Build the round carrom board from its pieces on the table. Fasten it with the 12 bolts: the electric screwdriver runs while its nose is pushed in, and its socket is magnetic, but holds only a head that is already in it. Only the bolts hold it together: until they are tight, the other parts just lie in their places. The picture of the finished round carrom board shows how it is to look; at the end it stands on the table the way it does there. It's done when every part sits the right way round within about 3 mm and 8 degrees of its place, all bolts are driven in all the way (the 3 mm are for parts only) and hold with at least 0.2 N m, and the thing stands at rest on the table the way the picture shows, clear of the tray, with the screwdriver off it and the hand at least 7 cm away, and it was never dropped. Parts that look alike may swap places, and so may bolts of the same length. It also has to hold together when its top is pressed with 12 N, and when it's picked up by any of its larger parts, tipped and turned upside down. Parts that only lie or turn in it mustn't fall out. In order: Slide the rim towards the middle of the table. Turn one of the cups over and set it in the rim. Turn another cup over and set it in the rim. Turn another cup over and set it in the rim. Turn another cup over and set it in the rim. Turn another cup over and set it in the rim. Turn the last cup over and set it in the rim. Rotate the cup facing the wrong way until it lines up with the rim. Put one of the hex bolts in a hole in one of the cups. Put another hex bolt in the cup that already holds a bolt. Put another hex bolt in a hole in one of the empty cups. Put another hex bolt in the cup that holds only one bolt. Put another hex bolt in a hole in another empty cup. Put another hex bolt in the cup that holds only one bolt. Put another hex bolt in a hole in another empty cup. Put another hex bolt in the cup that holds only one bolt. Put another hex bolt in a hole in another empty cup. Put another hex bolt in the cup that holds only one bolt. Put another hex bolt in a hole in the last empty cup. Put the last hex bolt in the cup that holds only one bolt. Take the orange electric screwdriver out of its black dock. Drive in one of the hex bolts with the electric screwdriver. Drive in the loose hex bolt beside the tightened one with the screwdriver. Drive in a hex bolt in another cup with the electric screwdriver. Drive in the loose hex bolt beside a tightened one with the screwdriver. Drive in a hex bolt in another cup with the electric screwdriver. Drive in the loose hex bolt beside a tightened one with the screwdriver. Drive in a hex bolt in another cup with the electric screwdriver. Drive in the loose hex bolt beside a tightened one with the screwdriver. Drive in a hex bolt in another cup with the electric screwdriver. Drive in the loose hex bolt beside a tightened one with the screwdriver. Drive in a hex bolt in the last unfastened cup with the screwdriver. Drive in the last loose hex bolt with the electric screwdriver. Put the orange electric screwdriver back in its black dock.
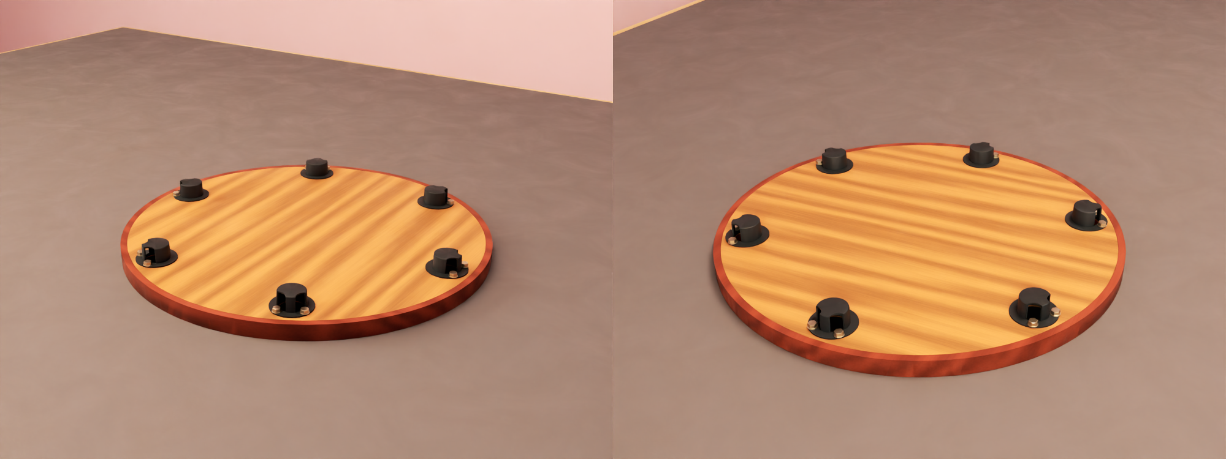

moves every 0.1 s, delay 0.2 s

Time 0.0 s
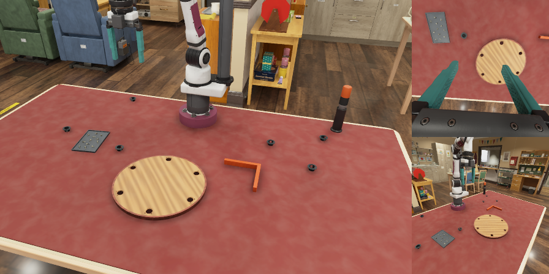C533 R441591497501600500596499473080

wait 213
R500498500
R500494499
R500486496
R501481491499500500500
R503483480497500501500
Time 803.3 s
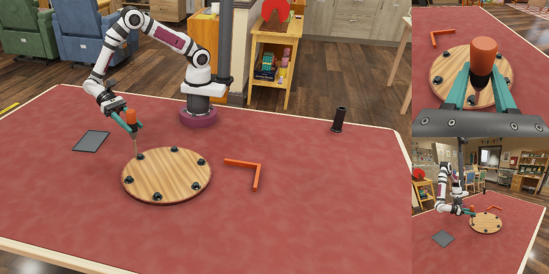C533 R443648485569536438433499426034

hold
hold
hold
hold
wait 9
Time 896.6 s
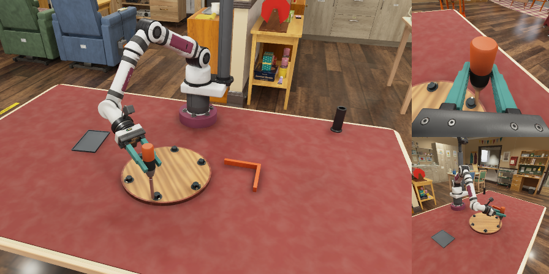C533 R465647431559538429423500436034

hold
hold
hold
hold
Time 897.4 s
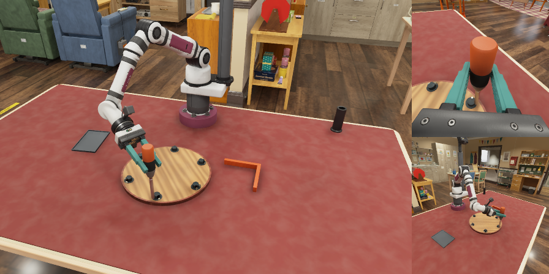C533 R465647431559537429423500436034

hold
hold
hold
hold
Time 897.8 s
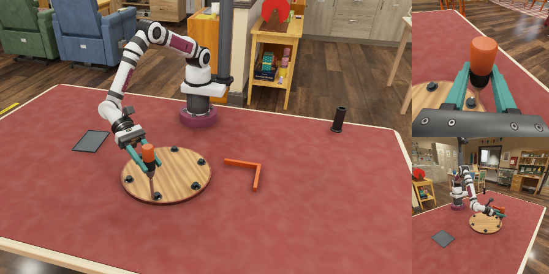C533 R465647431559538429423500436034

hold
hold
hold
hold
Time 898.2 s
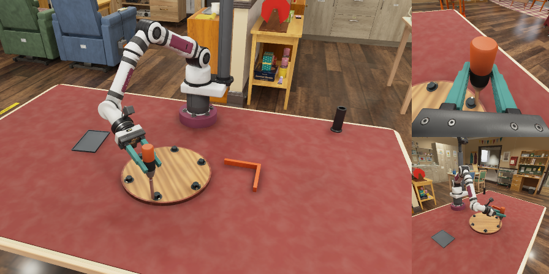C533 R465647431559538429423500436034

hold
R500502500
R500502500
hold
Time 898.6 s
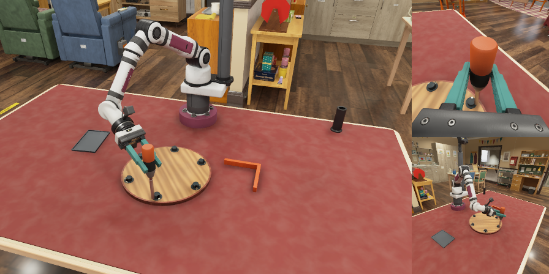C533 R465648431559537429423500436034

hold
hold
R500502500
hold
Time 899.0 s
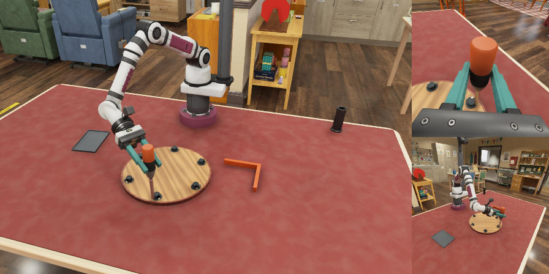C533 R465648431559537429423500436034

hold
R500502500
hold
hold
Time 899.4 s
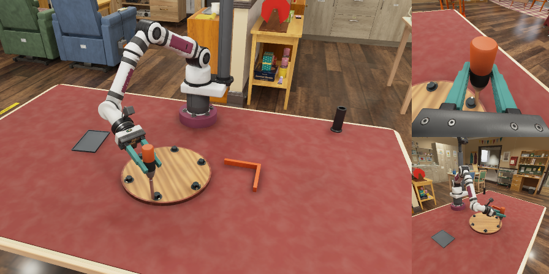C533 R465648431559537429423500436034

hold
hold
hold
R499502500
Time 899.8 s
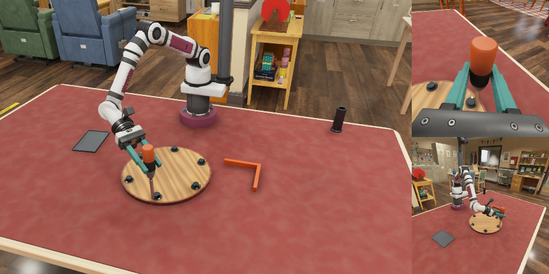C533 R465648431560538429424500435034

hold
hold
R500502500
hold
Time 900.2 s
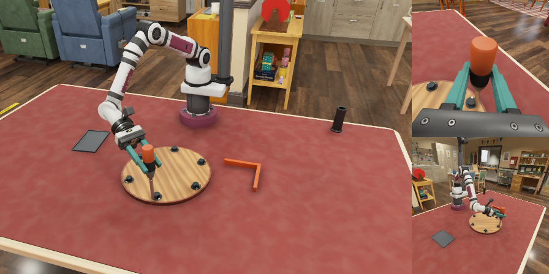C533 R465648431559537429423500436034

hold
hold
R500503500
hold
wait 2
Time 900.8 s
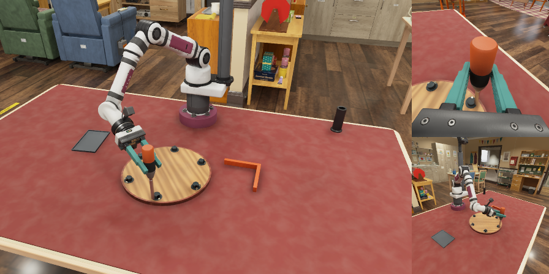C533 R465648431559538429423500436034

hold
hold
hold
hold
R500503500
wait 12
R500502500
R500500500500500500500
R499499500500500499500
R497500500
R496501500500500497500
R493501501500500496500
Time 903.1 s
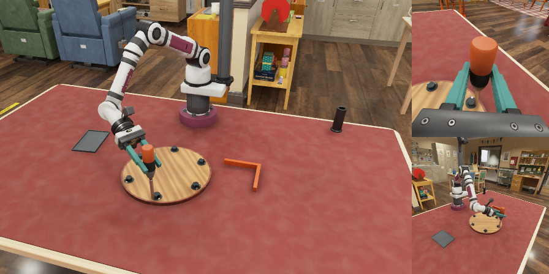C533 R464648431560537429423501436034

R491501501500500494500
R489501501500501492500
R487501501500501492500
R487501501500500491500
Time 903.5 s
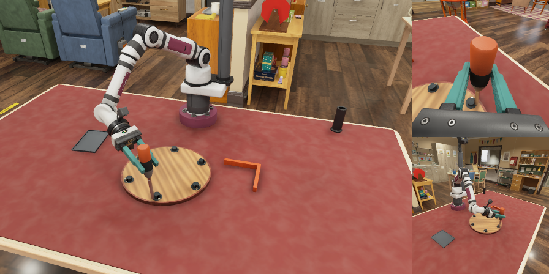C533 R462647431563531429424507435034

R487502501500500492500
R487503501500501492500
R487504500500501492500
R488504500500500492500
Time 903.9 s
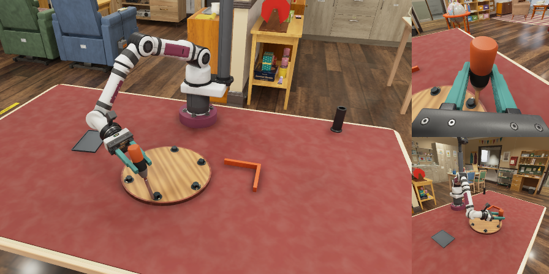C533 R457647432567520428426517436034

R489503500499500493500
R491503501499501495500
R493502501500501497500
R496501500500501499500
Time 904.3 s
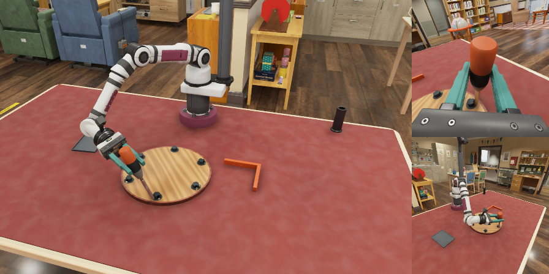C533 R453648432569510429429527435034

R498500500
R499498501
R499496501
R499495500
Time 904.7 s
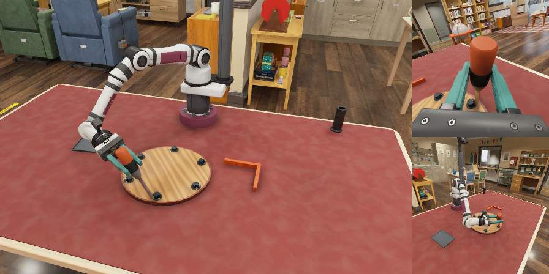C533 R451648432569508428429529436034

R499493500
R500492500
R504490500500499501500
R512484501499497503500
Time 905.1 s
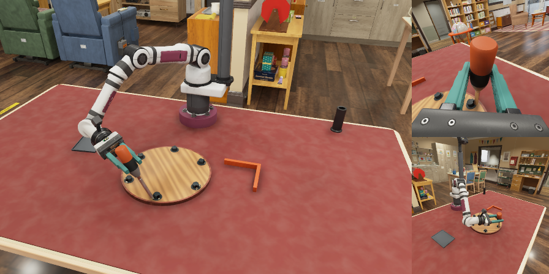C533 R451646433568509428428528436034

R523482503499494506500
R537486505499490509500
R549491507498487511500
R555494509498486512500
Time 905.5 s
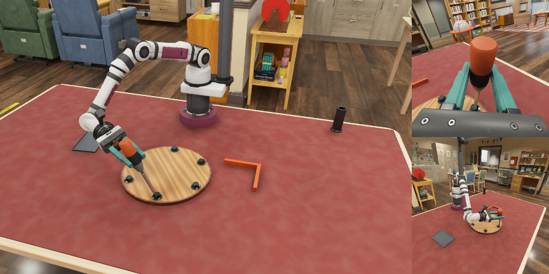C533 R458641433571513431430523432034

R558497510498485513500
R558499512498485513500
R555501512498486512500
R548504512498488511500
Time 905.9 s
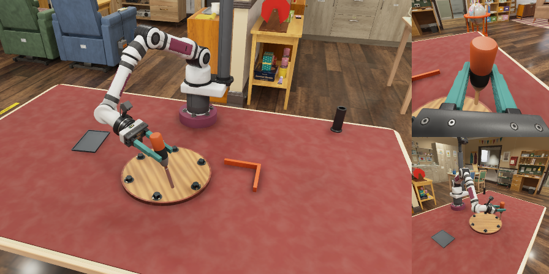C533 R480639436580526445442510419034

R538507510499490509500
R524511507500493505500
R512512504500496503500
hold
